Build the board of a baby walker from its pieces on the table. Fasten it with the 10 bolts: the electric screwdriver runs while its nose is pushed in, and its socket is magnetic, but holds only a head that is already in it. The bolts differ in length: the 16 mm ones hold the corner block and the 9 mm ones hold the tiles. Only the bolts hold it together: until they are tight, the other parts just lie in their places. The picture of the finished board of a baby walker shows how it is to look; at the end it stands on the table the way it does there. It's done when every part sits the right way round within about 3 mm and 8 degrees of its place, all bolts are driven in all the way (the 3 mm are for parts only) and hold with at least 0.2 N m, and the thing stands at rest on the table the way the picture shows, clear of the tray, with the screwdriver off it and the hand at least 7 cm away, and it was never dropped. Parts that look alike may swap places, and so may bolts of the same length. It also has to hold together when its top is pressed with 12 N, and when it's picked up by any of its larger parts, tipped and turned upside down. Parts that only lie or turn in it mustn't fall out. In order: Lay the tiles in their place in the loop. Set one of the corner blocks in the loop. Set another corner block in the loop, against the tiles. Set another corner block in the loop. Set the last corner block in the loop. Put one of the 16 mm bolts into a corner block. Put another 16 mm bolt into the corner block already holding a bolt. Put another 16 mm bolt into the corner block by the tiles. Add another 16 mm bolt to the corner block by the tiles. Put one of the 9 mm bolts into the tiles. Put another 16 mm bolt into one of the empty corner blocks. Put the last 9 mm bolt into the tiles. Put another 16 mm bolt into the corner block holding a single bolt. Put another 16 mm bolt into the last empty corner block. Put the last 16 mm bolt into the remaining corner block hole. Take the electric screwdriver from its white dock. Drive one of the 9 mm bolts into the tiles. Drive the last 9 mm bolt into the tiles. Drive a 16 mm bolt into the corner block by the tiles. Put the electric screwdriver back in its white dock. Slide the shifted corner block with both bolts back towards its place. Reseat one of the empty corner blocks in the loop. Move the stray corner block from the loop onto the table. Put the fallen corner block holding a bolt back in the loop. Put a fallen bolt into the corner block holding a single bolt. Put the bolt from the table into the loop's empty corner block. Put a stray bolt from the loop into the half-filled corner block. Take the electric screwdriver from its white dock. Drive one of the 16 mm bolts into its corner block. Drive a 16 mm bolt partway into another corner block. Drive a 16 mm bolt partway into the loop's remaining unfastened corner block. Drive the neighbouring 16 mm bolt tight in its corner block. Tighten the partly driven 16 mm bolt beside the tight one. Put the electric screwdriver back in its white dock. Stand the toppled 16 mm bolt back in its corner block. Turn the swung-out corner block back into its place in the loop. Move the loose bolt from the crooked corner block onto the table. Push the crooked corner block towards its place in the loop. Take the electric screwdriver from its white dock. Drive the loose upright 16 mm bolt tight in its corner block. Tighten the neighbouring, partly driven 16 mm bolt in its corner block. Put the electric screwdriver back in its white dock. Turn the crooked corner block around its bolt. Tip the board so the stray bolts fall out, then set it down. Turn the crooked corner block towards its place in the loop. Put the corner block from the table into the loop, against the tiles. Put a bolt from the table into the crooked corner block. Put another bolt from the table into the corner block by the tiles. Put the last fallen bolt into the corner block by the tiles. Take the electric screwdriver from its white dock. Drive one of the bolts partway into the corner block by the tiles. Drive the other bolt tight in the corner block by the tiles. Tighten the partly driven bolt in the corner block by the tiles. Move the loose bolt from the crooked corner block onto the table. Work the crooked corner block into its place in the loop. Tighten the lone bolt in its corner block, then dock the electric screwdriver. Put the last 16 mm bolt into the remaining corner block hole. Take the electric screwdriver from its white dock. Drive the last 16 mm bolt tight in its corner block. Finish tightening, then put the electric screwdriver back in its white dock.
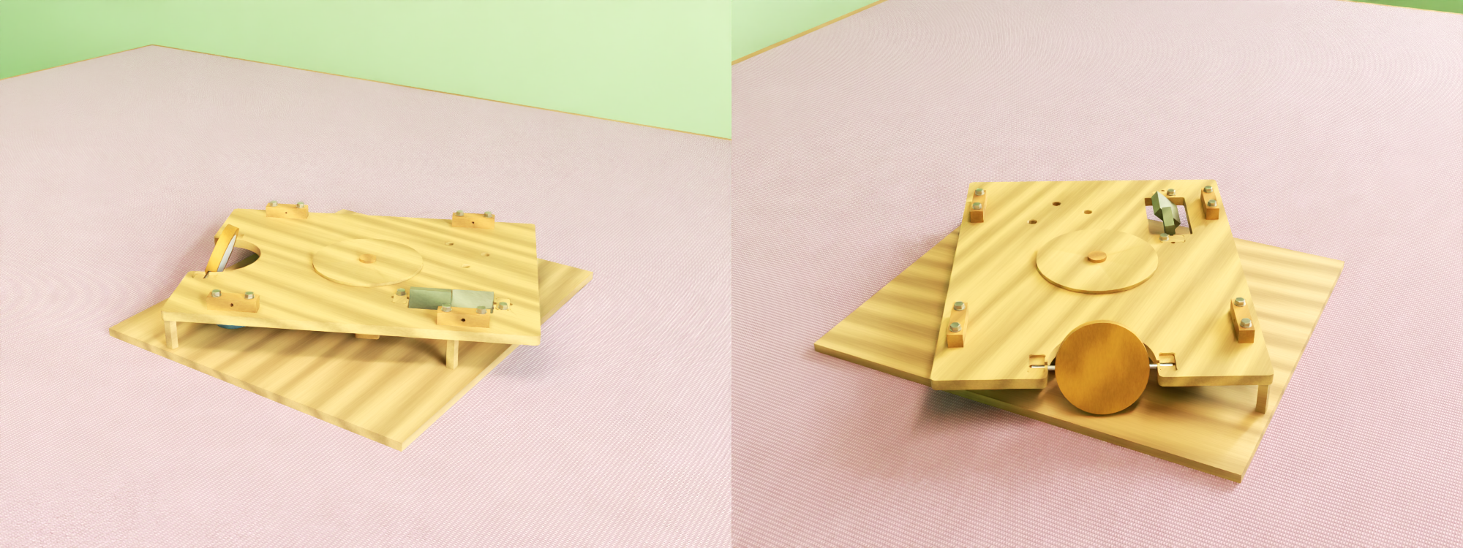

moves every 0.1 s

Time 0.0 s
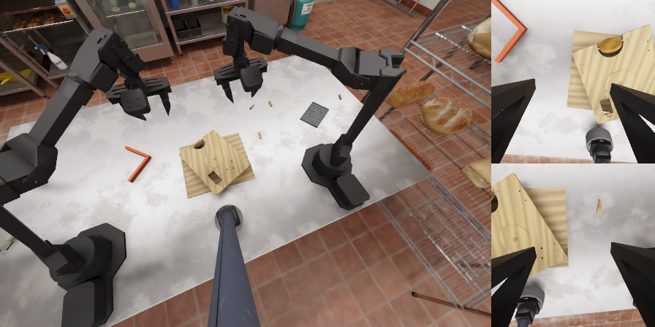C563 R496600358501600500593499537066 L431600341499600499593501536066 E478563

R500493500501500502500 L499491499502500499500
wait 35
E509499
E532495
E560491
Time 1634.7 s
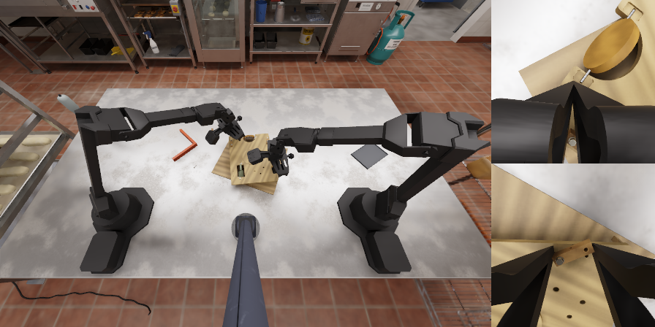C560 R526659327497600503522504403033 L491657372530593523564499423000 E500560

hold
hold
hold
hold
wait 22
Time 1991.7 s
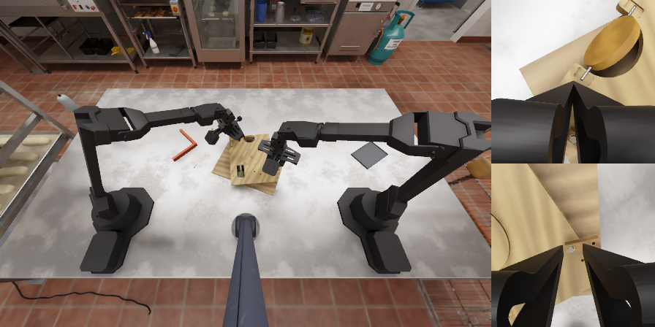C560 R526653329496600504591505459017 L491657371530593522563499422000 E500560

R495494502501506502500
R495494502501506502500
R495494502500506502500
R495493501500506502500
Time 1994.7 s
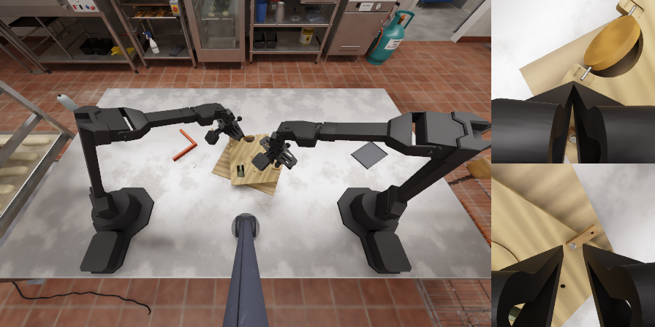C560 R525653329497600503569504428017 L491657371530593522563499422000 E500560

R495494502501506502500
R495494502501506502500
R496494502500506502500
R497497501500505501500
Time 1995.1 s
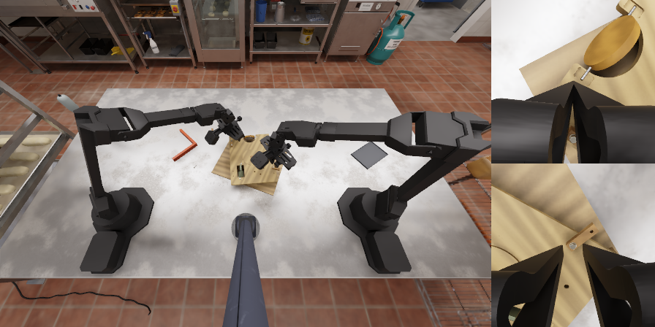C560 R525653329497600503564504423017 L491657371530593522563499422000 E500560

R499500500500504501500
R499501500
hold
hold
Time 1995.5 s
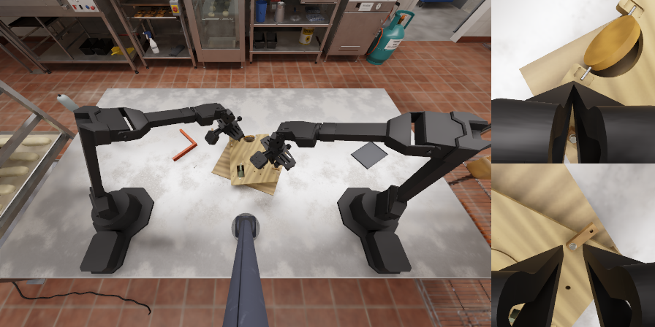C560 R525653329497600503562504422017 L491657371530593522563499422000 E500560

hold
hold
hold
hold
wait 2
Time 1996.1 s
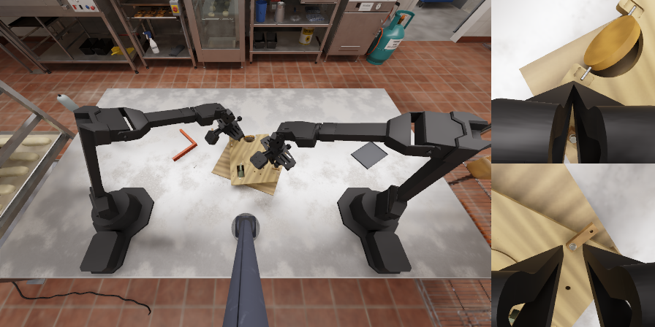C560 R525653329497600503562504422017 L491657371530593522563499422000 E500560

hold
hold
hold
hold
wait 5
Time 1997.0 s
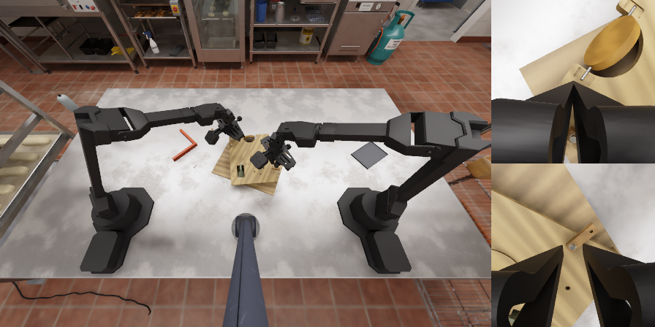C560 R525654329497600503562504422017 L491657371530593522563499422000 E500560

hold
hold
hold
hold
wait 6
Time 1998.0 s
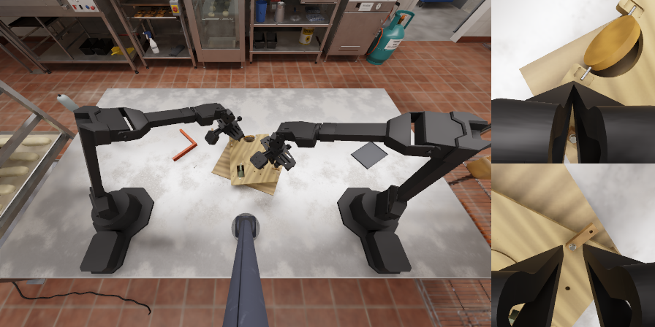C560 R525654329497600503562504422017 L491657371530593522563499422000 E500560

hold
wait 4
R499498501500501501496
R499500501
R500501502
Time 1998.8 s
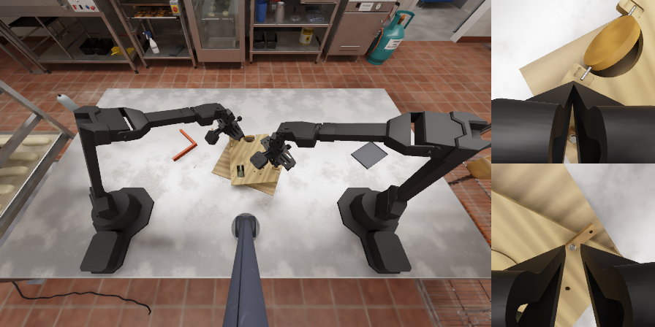C560 R525654329497600503562504421013 L491657371530593522563499422000 E500560

R500503502
R500503502
R500503501
R500503501
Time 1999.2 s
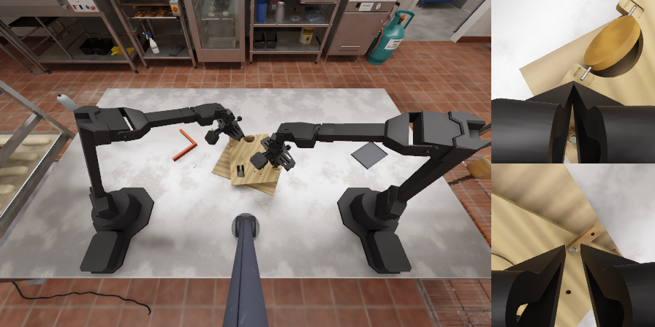C560 R525655329497600503561504421013 L491657371530593522563499422000 E500560

R500503501
R500502501
R499501501
hold
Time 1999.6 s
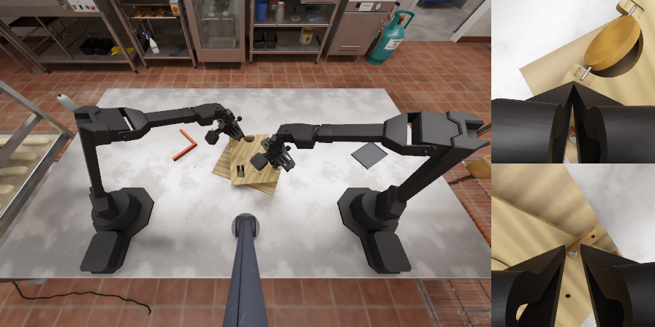C560 R525656329497600503561504421013 L491657371530593522563499422000 E500560

hold
R499498500500500501487
hold
hold
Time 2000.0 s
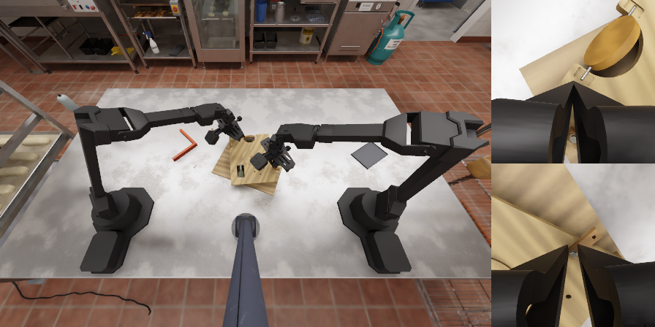C560 R525657329497600503561504421007 L491657371530593522563499422000 E500560

hold
hold
hold
hold
